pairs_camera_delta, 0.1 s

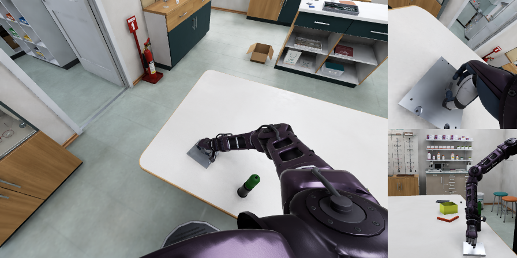R 51 124 858, 0 58 81, -77 -52 37, 18, tips 14 18 90, 14 60 91, 5 37 62, -8 34 56, -18 33 50. Base. Head -18 54. Camera 1549, 0 -59 -81

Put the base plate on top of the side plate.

position x=+0 y=+3 z=+5 rotation rx=+0.1 ry=+0.0 rz=+0.0 grip=-1 thumb thumb_x=+1 thumb_y=+0 thumb_z=+0 index index_x=+0 index_y=+0 index_z=+0 middle middle_x=+0 middle_y=+0 middle_z=+0 ring ring_x=+0 ring_y=+0 ring_z=+0 little little_x=+0 little_y=+0 little_z=+1 | base forward=+0 left=+0 turn_left=+0.0
